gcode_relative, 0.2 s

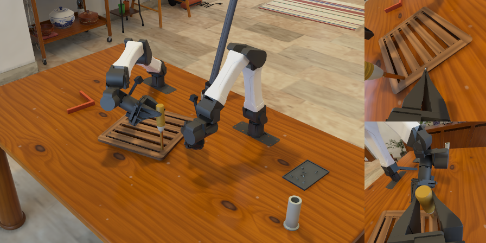R 413 124 183, -39 83 -40, 90 43 0, 31. L 326 149 73, 2 -73 -68, -84 36 -40, 1. Camera 1321 1198 1026, -58 -61 -54, -72 69 -2

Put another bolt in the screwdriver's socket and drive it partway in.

T1 G91 G1 X-0.1 Y0.0 Z0.4 A0.0 B0.0 C0.0 S21.2
T2 G91 G1 X0.0 Y0.0 Z0.0 A0.0 B0.0 C0.0 S0.0
